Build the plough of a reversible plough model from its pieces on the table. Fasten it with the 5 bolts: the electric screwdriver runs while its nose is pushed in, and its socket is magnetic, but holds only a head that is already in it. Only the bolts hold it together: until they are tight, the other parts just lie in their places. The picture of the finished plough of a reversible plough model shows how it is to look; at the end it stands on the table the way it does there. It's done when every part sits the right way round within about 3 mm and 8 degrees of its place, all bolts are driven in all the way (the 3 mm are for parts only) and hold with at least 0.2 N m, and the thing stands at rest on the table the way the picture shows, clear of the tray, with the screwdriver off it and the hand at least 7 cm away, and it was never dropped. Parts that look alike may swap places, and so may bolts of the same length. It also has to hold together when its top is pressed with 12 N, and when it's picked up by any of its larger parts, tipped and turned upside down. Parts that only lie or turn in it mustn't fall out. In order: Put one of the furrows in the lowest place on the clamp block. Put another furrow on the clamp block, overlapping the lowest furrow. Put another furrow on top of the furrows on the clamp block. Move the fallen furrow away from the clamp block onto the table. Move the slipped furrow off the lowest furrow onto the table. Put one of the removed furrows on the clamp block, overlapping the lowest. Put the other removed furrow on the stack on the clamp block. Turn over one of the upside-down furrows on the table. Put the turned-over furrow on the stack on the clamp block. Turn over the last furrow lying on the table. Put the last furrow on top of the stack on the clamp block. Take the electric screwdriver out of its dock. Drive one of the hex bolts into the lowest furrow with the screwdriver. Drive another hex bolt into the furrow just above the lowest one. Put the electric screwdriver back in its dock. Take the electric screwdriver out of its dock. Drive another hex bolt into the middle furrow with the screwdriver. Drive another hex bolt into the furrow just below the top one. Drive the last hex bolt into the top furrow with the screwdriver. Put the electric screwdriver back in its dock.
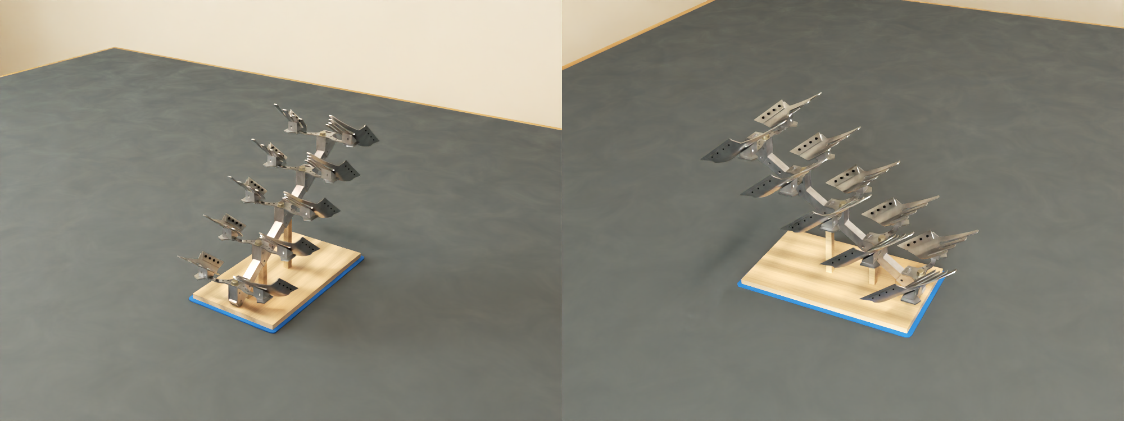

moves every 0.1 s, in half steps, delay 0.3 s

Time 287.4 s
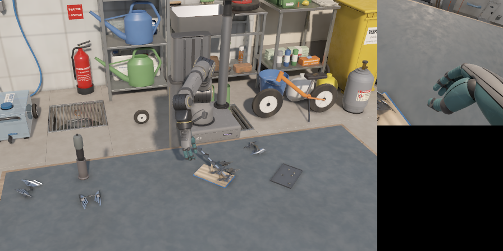C531 R506726572538589524472536411016t513525605i518554605m503554605e516670660

B506426500
B506424500
B507424500
B507425500
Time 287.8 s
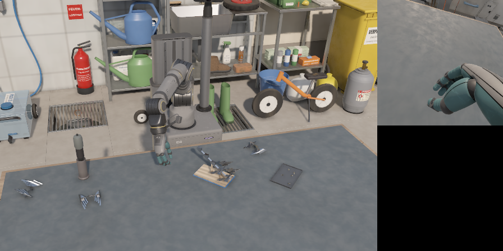C531 R480726562538589524472536411016t513525605i518554605m503554605e490670651

B506426500
B506428500
B506431500
B505435500
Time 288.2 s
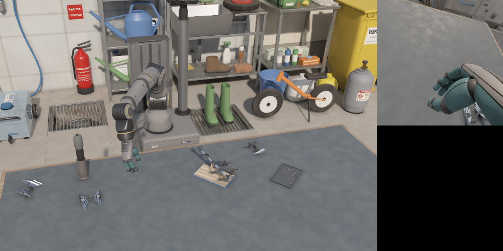C531 R451727551538589524472536411016t513525605i518554605m503554605e461670640

B505440501
B505446501
B504452500
B503458500
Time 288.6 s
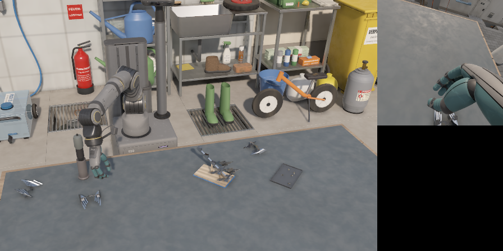C531 R424727542538589524472536411016t513525605i518554605m503554605e434670630

B503465500
B503474500
B502482500
B501490500
